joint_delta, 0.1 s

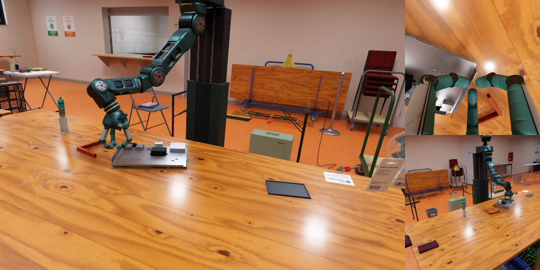R joints 11 41 49 30 -109 56, 568 -50 82, 7 -6 -100, 46 -89 9, 14, tips 0 -16 137, 13 8 137, -14 8 136. Torso joints 715. Base. Camera 1225 714 494, -83 -45 -34, -49 87 5

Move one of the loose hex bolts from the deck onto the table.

R517453584563537666501i500500500m500500500 B500500500
